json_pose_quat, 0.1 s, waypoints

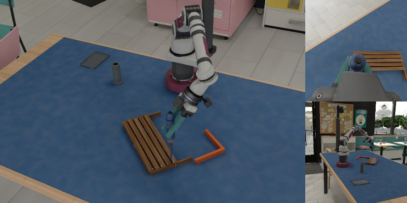R 525 179 188, 41 -42 -81, -71 -71 0, 30. Camera 1446 665 1130, -68 -40 -61, -46 88 -6
{"arm": {"position": [0.525, 0.179, 0.188], "rotation": [0.119, 0.878, -0.364, 0.286], "gripper": 0.030}}

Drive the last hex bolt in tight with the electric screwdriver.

{"arm": {"position": [0.528, 0.183, 0.188], "rotation": [0.092, 0.909, -0.280, 0.297], "gripper": 0.001}}
